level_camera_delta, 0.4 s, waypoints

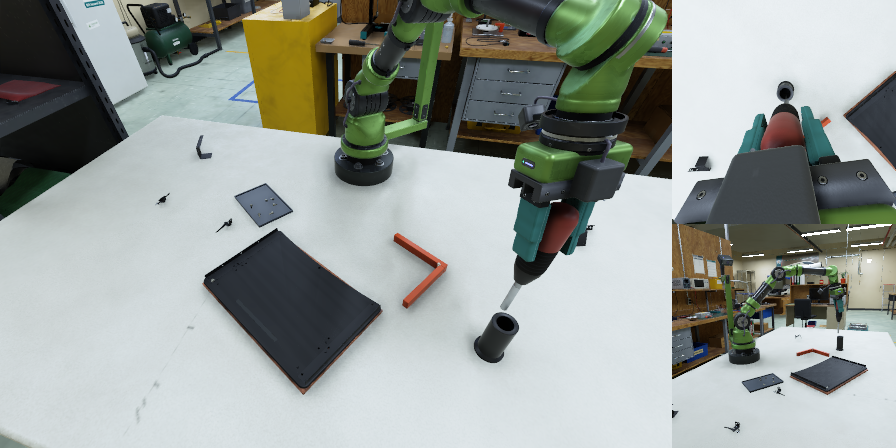R 244 292 266, 4 97 -24, -98 0 -19, 41. Camera 542, -2 69 73, 100 2 0

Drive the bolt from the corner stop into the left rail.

R462530633500445500490
